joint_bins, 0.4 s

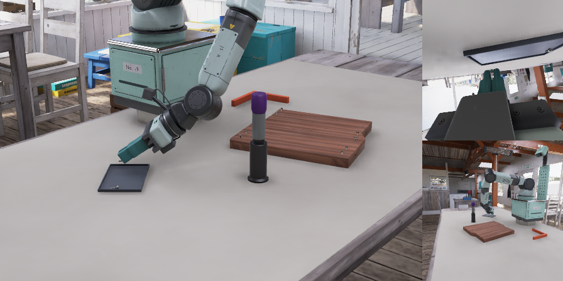R joints 3 75 -32 108 -28 34 -33, 214 -358 41, -64 -53 -56, 64 -77 0, 6. Camera 1287 -1265 583, -62 70 -34, 75 66 -1

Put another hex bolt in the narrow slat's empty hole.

128 126 128 129 128 129 127 0
